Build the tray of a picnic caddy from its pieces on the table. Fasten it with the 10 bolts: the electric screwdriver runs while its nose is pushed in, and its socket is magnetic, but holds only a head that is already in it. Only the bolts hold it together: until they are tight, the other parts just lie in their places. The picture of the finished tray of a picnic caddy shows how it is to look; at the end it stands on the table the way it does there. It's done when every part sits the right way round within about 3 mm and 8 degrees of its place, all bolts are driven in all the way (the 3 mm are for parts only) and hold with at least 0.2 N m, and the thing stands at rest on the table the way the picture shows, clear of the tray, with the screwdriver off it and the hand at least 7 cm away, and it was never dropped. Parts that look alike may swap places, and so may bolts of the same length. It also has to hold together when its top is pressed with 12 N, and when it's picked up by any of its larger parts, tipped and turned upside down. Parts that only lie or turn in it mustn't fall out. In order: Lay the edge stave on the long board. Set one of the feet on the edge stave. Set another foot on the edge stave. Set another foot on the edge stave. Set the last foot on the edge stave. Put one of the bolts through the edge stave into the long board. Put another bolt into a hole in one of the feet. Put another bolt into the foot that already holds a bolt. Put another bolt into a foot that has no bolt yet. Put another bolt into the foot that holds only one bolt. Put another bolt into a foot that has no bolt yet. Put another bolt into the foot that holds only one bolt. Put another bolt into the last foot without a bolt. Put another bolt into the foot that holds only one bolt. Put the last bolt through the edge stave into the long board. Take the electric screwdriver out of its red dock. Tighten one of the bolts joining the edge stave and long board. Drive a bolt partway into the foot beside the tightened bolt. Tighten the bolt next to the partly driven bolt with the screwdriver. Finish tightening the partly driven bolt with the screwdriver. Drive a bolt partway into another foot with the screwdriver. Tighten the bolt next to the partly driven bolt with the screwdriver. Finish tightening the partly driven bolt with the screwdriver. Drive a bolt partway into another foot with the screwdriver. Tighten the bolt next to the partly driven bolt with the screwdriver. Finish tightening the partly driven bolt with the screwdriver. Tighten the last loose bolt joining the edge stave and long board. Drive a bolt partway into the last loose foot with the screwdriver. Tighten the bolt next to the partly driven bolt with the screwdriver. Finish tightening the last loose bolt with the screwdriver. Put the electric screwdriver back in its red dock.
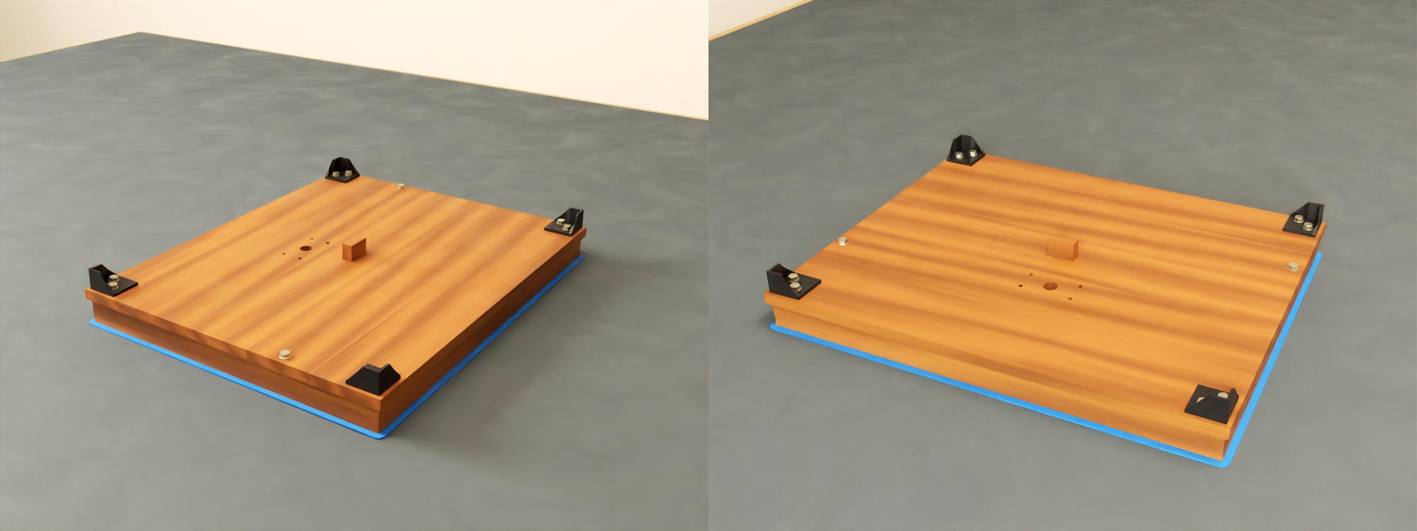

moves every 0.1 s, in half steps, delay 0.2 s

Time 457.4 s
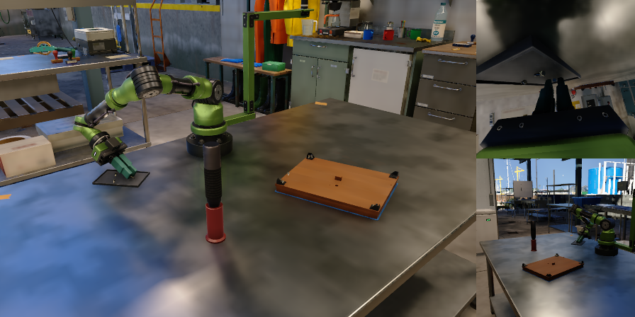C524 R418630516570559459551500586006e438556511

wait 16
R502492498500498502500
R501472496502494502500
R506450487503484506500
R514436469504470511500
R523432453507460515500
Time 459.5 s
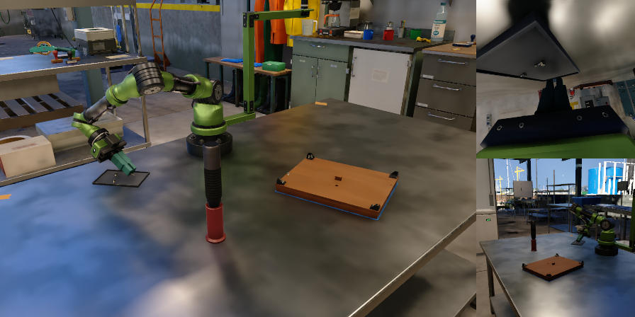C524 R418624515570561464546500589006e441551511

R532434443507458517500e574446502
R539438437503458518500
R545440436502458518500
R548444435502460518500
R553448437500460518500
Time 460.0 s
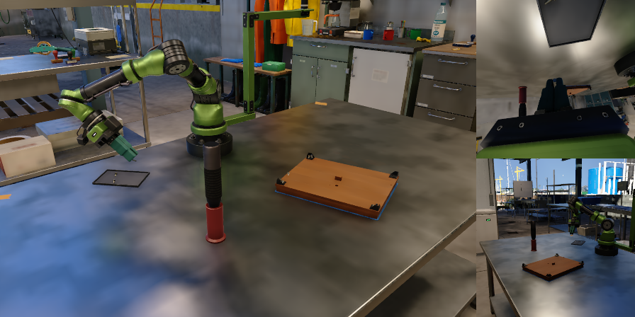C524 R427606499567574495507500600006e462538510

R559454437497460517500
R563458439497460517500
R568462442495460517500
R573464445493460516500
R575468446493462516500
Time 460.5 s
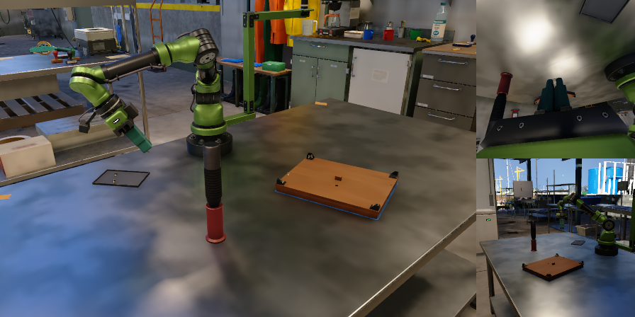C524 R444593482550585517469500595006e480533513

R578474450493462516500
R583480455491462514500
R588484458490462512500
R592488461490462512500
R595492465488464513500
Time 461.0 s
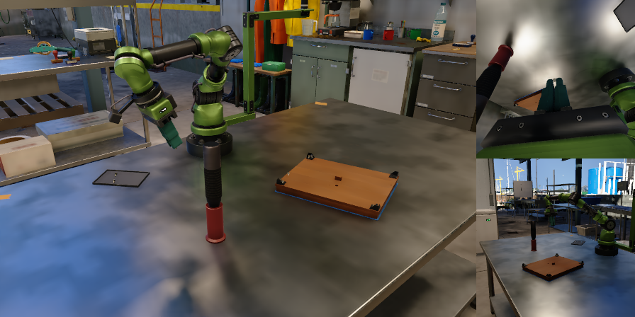C524 R464587469531592524439500579006e493533516

R596494471486464511500
R597498477485464509500
R598502481487464507500
R597506487487464507500
R597508493485464507500
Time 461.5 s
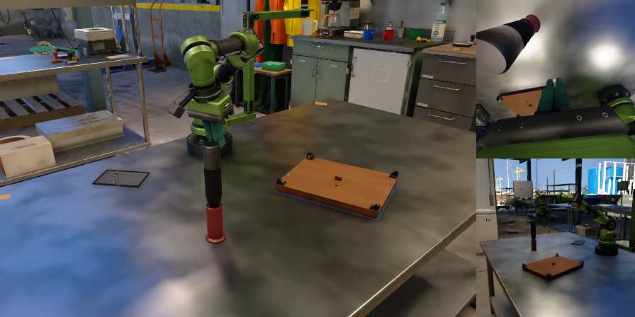C524 R493585460511597520413500550006e511536522

R599512497485466505500
R600514501484466503500
R599514507484466503500
R598516511486468503500
R597518516486468501500
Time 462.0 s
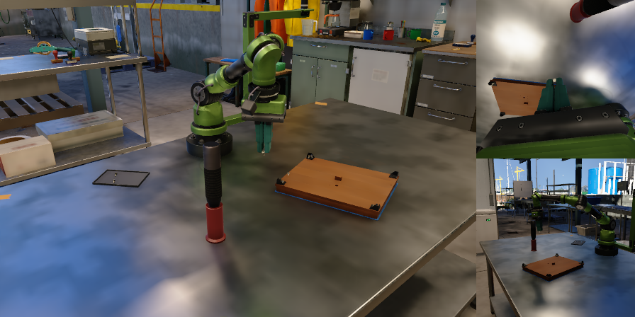C524 R518588460502600508402500521006e522538530

R596518520484466499500
R594522522484466499500e543518551
R595524526485468499500
R592524531487468496500
R589526536487468496500
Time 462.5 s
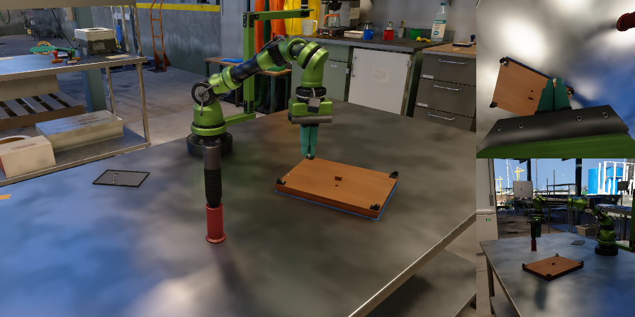C524 R548594465500600493401500486006e537543546

R587528538485468497500
R585528540485468495500
R586530544486468493500
R585530548488468492500
R581530551488468492500
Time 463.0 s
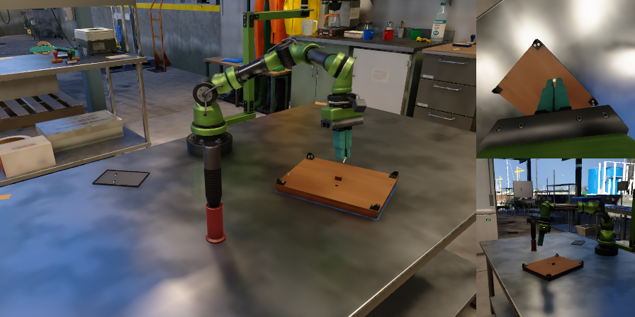C524 R570601475508598482409500459006e542545558

R579532552488468492500
R576532554488466490500
R572530557487466488500
R569530560489464488500
R563532559489464488500e492484530
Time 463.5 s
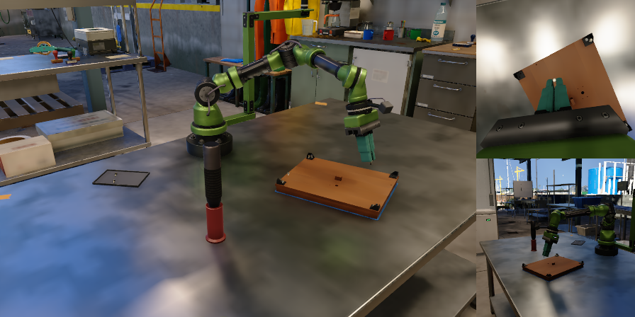C524 R594610491525594475428500430006e546548575

R553532553491466487500e484468513
R541532541494472489500e483468497
R523532524494480491500e487476486
R511526512497488494500e491484483
R503516504
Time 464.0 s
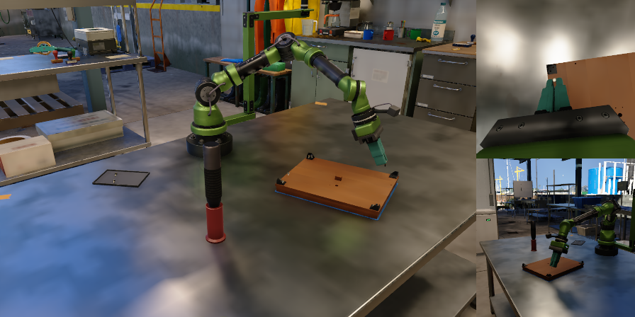C524 R607620503541588477451500413006e543542577

Re496494491
R500502500
R500500500
hold
hold
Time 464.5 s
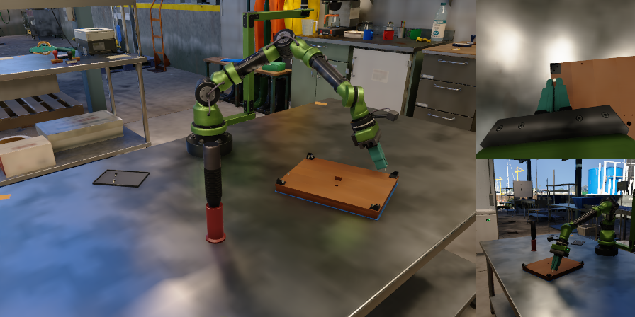C524 R607622504542588478453500412006e542541575

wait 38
R509502496
R522506488
R524508485498500498500
R518508490
R511508496
R502508500
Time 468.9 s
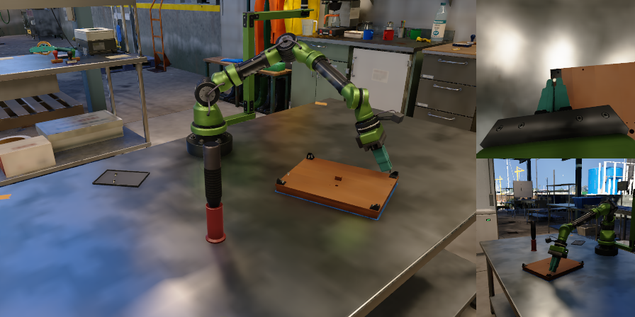C524 R611623502542588477453500412006e544545573

R500506500
R500504500
R500504500
hold
R500502500
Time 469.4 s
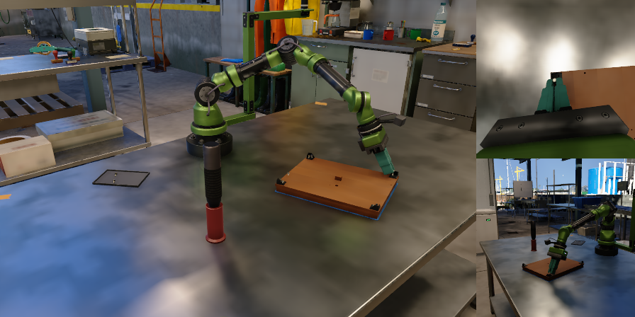C524 R612625501543587477453500412006e545546572

hold
hold
hold
hold
hold
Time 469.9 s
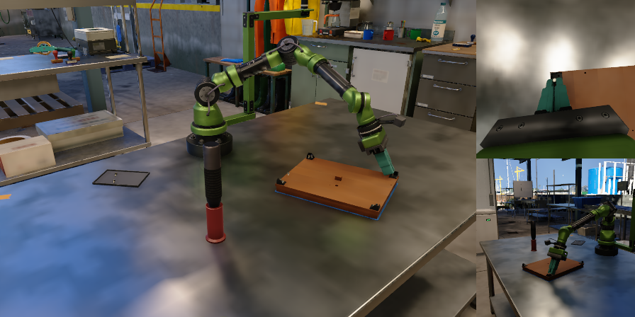C524 R612625501543587477453500412006e545546572

R500500500500500500514
R500500500500500500505
hold
hold
hold
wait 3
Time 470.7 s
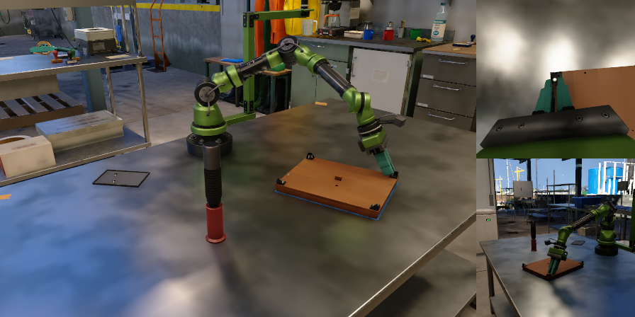C524 R612625501543587477453500412011e545546572

hold
hold
hold
hold
hold
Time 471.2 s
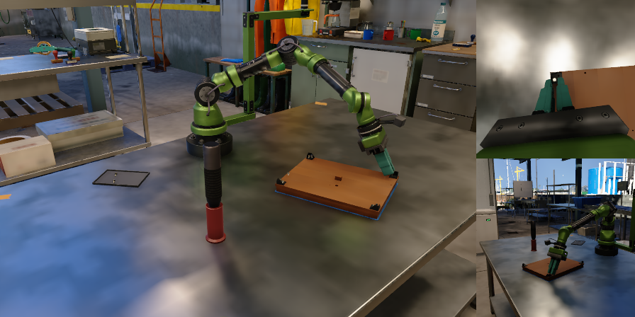C524 R612625501543587477453500412011e545546572

hold
hold
hold
hold
hold
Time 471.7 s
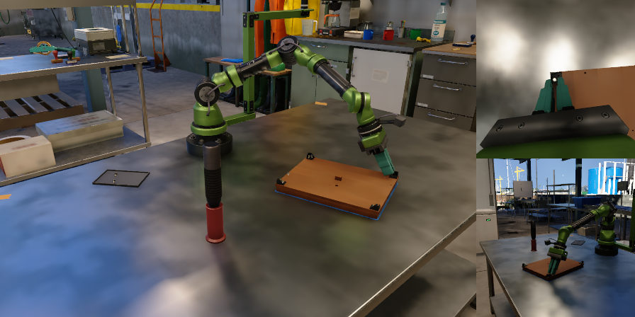C524 R612625501543587477453500412011e545546572

hold
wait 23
R500488500
R500466500503500504500
R500440500504500507500
R497418496506500511500
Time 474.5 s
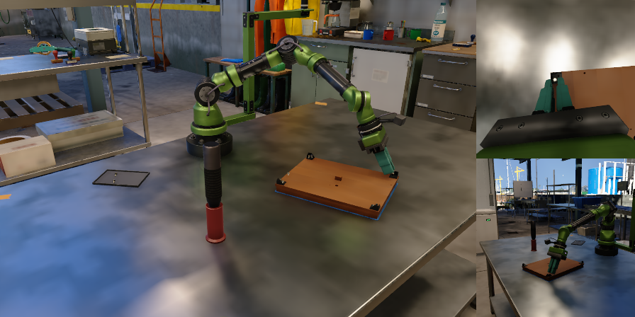C524 R612623501542588477453500412011e544545573

R490408492509500515500
R480408483510500518500
R469414476510500518500
R457420468509498517500
R445430460509498517500
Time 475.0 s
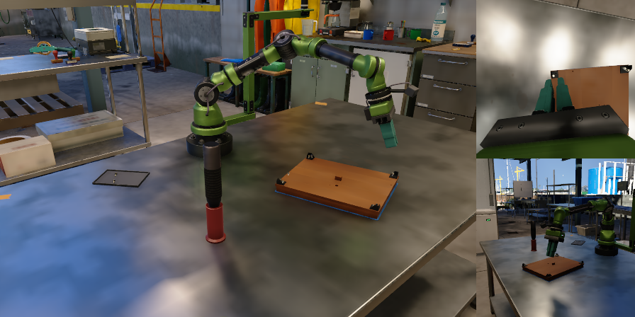C524 R609600499530594484453500412011e542541568

R434438454507496517500
R426446454507496515500
R420454455507496513500
R413462454506494511500
R412468456506492511500
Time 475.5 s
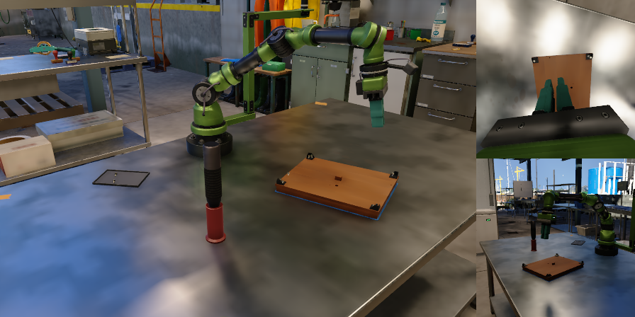C524 R591582487516598491455499411011e536537554

R408472459506492511500
R407474461504492511500
R404478466504492509500
R404482468504490509500e475484485
R400486471504488509500
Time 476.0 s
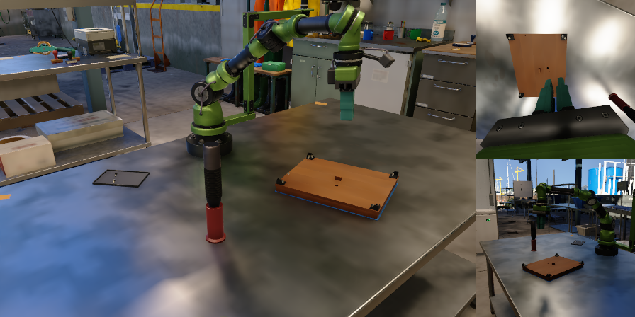C524 R563573475506600497463500407011e525530544

R399486473504488509500
R398486477502488510500
R397488482502488510500
R397490486502486508500
R396490490502486508500
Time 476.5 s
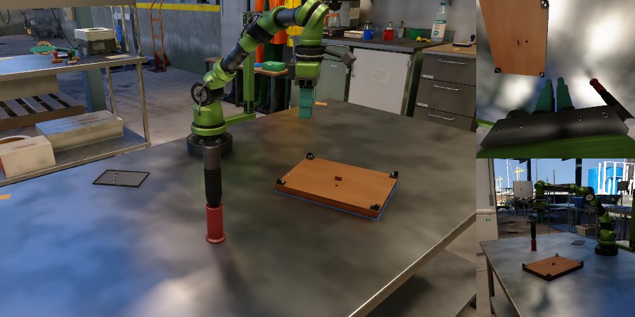C524 R535569468497600500474500404011e517524542

R395492494502484508500
R396494498502484508500
R396494500502484508500
R395494504502482508500
R395496506500480508500
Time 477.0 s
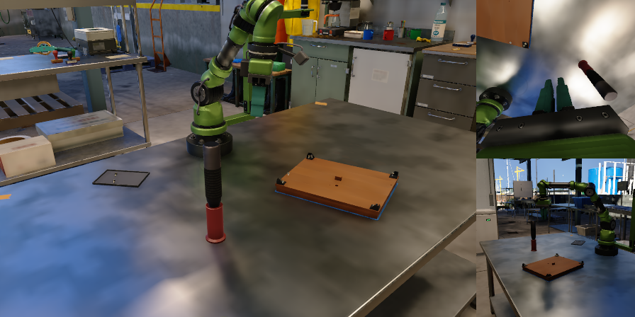C524 R508567466491600501487500401011e509518543

R396498510500478508500
R397500516500478508500
R400500520500478508500
R401502524500476508500
R400502528500474508500
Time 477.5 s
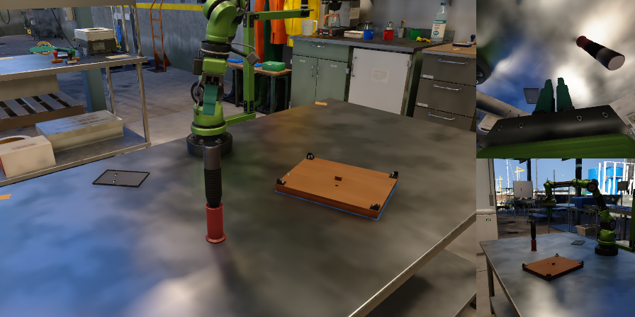C524 R477567470483599498509500400011e497510548

R400504530499474506500
R401506534497472507500
R404508539497470507500
R408510542497468507500
R409512546497466507500
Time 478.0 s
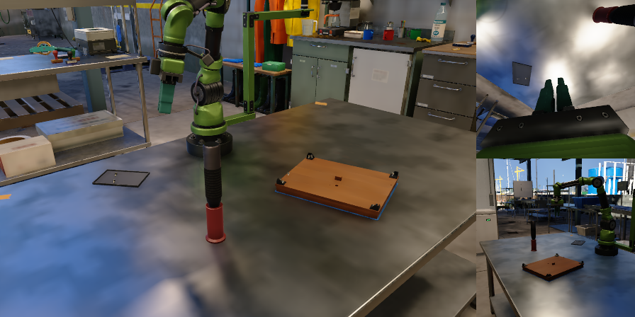C524 R452568478479597492533499406011e486505556

R414514550497464507500
R417516553497462507500
R419518555495460507500e425504574
R425524555495458507500
R434528556495456505500
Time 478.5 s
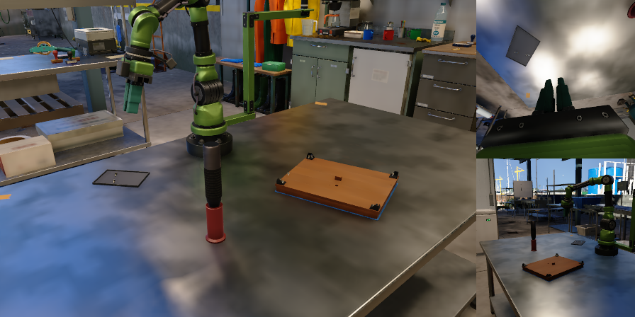C524 R427572492477596481563500423011e469502572

R440532557495454505500
R448540555495452505500e432536579
R456546554494452503500
R463554552494452503500
R469564549494452503500
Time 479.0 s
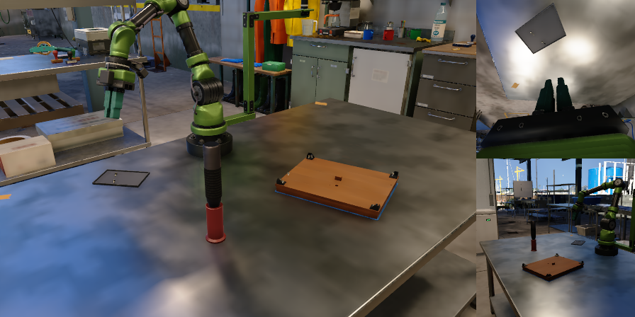C524 R410582507485593467591500458011e449508594

R474574542496454501500
R482586532496460501500
R490596522496468501500
R494596513498476500500
R497588507500486500500e456540496
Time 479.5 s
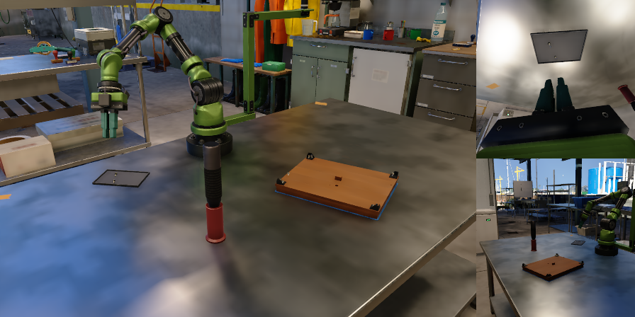C524 R403605519500591459600500501011e430526610

R499574504500494502500
R500556502500498502500
R500538500
R500518500500500500500
R500506500
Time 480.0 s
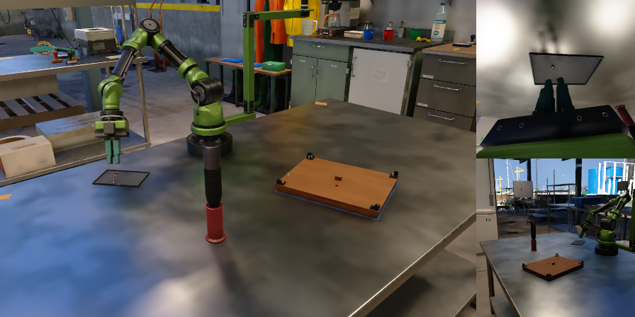C524 R403623520503591459600501509011e422533609

hold
hold
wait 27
R500502500494500499500
R500504502475500497500
R501506504460498496500
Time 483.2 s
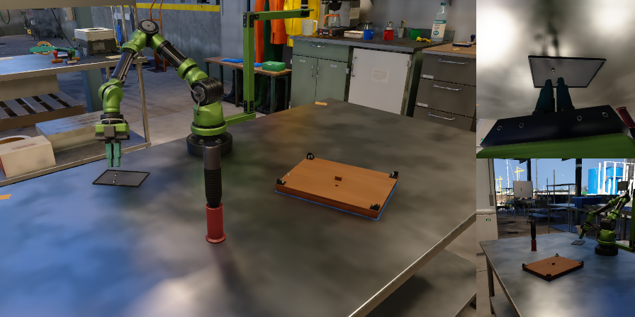C524 R403625520503591459600501509011e421534608

R498506502456498496500
R498506502456500494500
R499510504458500494500e521612573
R498512502465498497500e520590549
R498514502482500500500
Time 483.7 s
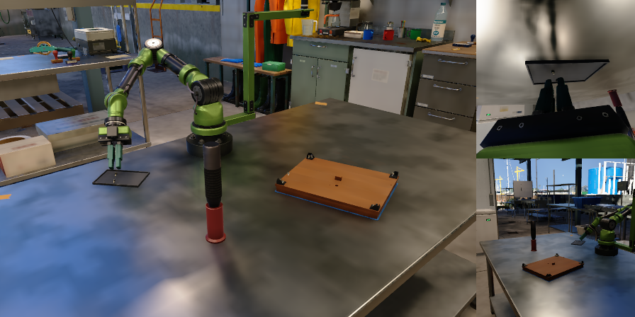C524 R403626520507572431600500510011e423555628

R500512502496500499500e500510502
R500508500
R500506500500500500500e497490494
R500506500
R500504500500500500489
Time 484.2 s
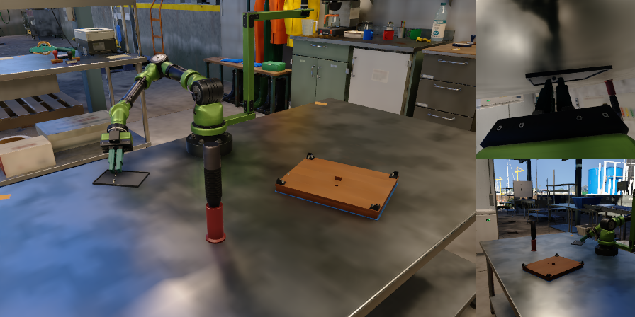C524 R403629521508560420599500510011e425567634

hold
hold
hold
hold
hold
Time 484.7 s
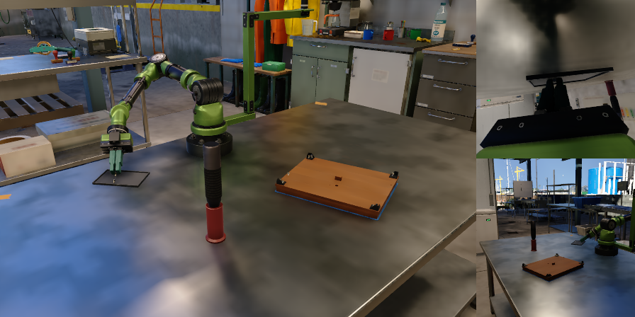C524 R403630521508559420599500510006e425567634

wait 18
R500500500e499488496
R502482498502502500500
R503460495504504501500e506444487
R508440480508508500500
R515426462512512500500
R523422449515516501500
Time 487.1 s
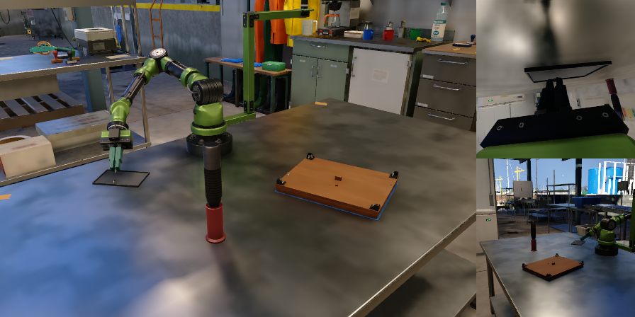C524 R403624520506562421600500507006e425554630

R525422442515516501500
R528424437516516499500
R534424436516516497500
R538428435514516499500
R542432433514516499500
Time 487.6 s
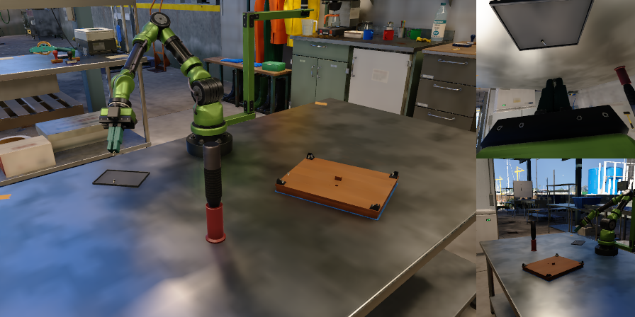C524 R410602505495573432600500493006e436519606

R546436432516516497500
R552440433516516497500
R556444434515516495500
R561448435515516495500
R567452436515516495500
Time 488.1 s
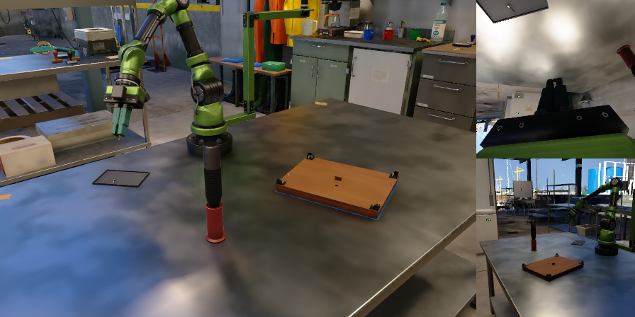C524 R421586488487581443598500478006e453506587

R571458437515516495500
R574464441513516495500e610504417
R579468444513516495500
R581474447515516493500
R588480448515516493500
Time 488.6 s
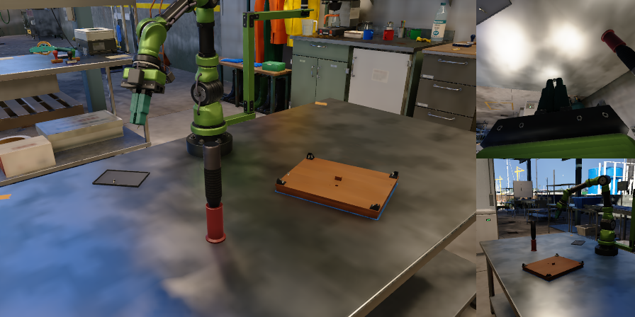C524 R440573470483589458593500463006e479503564

R591486454513516493500
R592490459513516491500
R595494465515516491500
R596498469515516491500
R599502474513516491500
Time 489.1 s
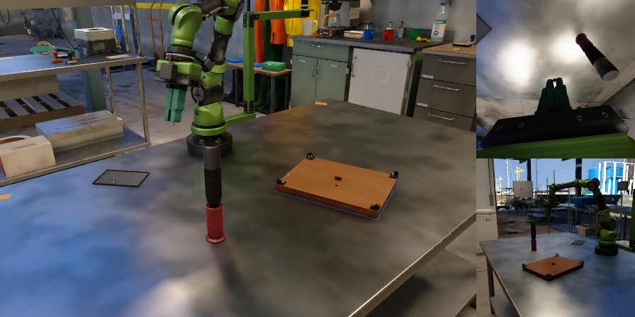C524 R465568457484595474586500449006e497511546

R602506478510516490500
R602512482510514490500
R602516488512514489500
R603518494512516489500
R602522498510516490500
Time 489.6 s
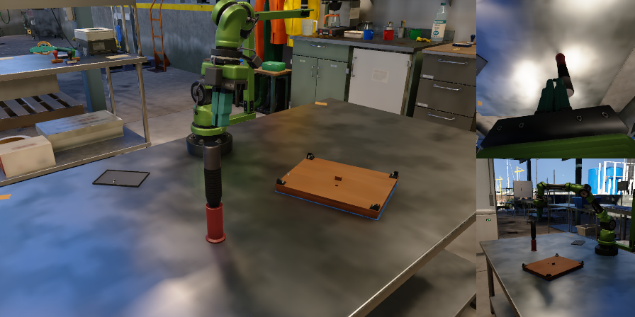C524 R493569450489599488577500436006e505521534

R600524503508514488500
R601526507510514488500
R598528513510514488500
R597530516508514488500
R596532520508514488500e530532496
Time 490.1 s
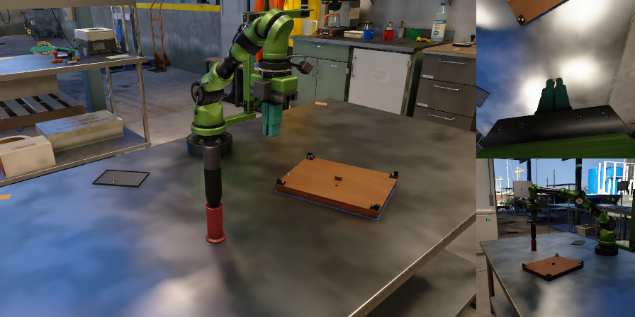C524 R524576450499600500566500425006e513533526

R594536524508514488500
R593538527508514488500
R592538531508512488500
R589540536508512488500
R587542540508514488500
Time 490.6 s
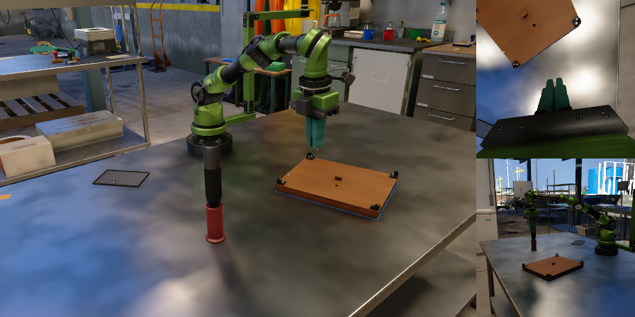C524 R548585456510599506556500417006e519540526

R586542542506514487500
R585542547506514487500
R583542549506514489500e538512539
R579542552506514489500
R576544554506514487500
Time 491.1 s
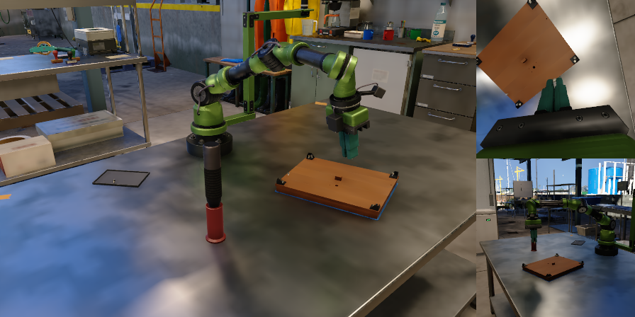C524 R572596467522597511545500411006e528543532

R574546557505514485500
R573544559505516485500
R571544561503516485500
R563542561504516487500e527508554
R554540555504514487500
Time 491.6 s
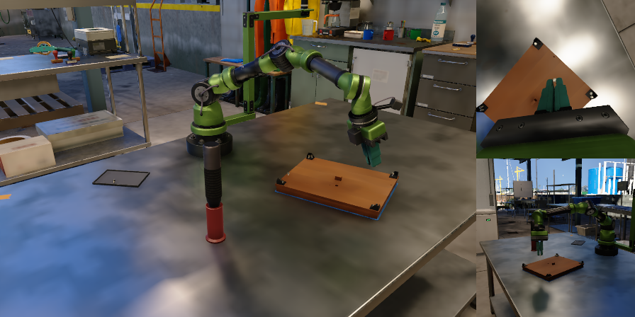C524 R595610484538592512530500405006e539546547

R538538539504512487500
R521536524502508491500
R508526511501504496500
R503512504
hold
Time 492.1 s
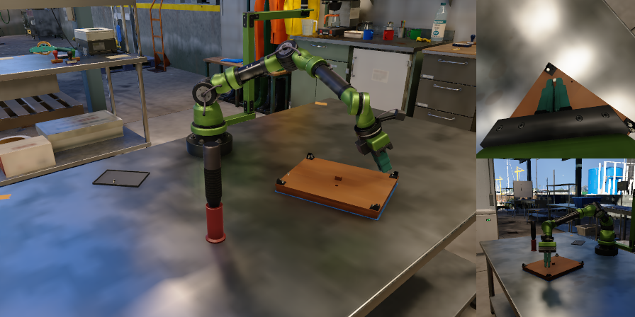C524 R606621496548587509519500402006e543548555

R500500500
hold
hold
R500500500
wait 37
R504500501500498500500
R519504502500490500500
R529508504500482500500
R525510503500482500500
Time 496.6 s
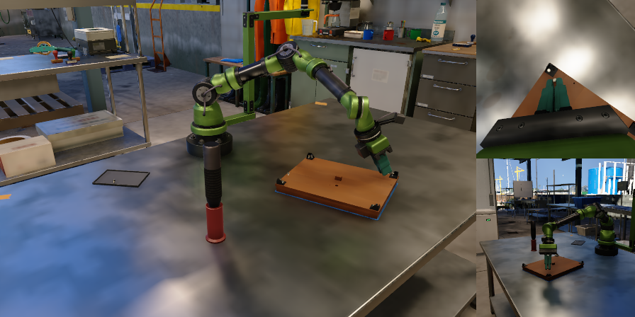C524 R607621496548587510520500402006e543548555

R519510502500486498500
R508510500
R502506500
R500504500
R500504500
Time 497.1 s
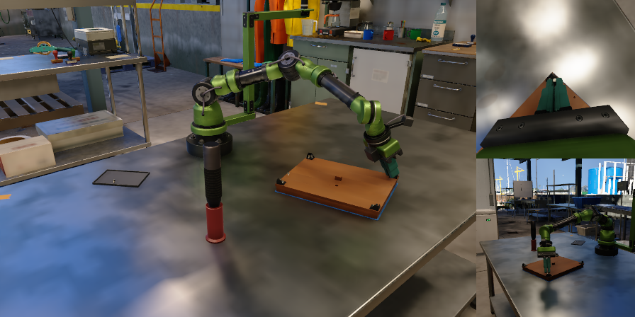C524 R612624497547587516532500405006e543554549

R500504500
R500504500
hold
hold
hold
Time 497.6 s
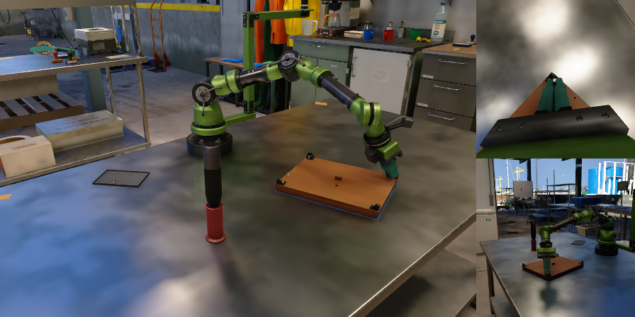C524 R612625497547587516532500405006e543555549

hold
hold
hold
hold
hold
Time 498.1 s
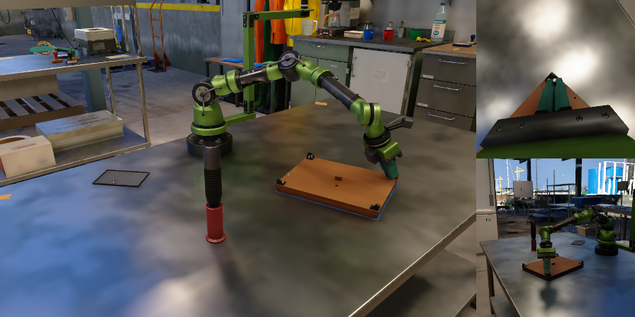C524 R612625497547587516532500405006e543555549

R498500500500500500514
R498500500500500500505
hold
hold
hold
